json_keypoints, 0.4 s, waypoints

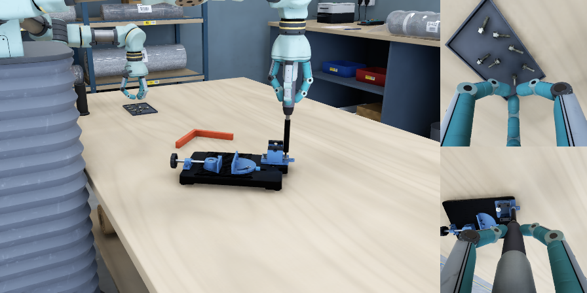R 663 -300 189, 0 0 -100, 34 -94 0, 22, tips 0 -19 146, 17 9 146, -16 9 146. L 521 493 33, 0 -1 -100, -99 17 0, 11, tips 0 14 133, 11 -7 133, -12 -7 133. Base. Camera 49 -1140 438, 43 84 -34, 89 -46 -1
{"right": {"points": [663.7, -299.8, 308.9, 656.2, -279.9, 188.9, 670.6, -319.5, 188.8], "thumb": [0.0, -19.4, 145.6], "index": [16.9, 9.5, 146.1], "middle": [-16.0, 9.2, 146.1]}, "left": {"points": [521.0, 493.5, 152.7, 505.6, 495.2, 32.7, 535.9, 489.9, 32.7], "thumb": [0.0, 13.6, 132.8], "index": [11.5, -6.5, 132.7], "middle": [-11.7, -6.7, 132.6]}, "base": [0.0, 0.0, 0.000]}

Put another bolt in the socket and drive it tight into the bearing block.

{"right": {"points": [663.6, -299.8, 302.9, 658.6, -286.6, 182.9, 668.1, -312.8, 182.9], "thumb": [2.0, 4.7, 131.7], "index": [-13.2, -12.1, 121.1], "middle": [8.0, -5.6, 129.1]}, "left": {"points": [522.4, 493.7, 128.7, 506.5, 496.6, 8.8, 536.8, 491.9, 8.6], "thumb": [0.0, 13.2, 133.1], "index": [11.7, -6.9, 133.1], "middle": [-11.9, -6.8, 132.7]}, "base": [0.0, 0.3, 0.000]}
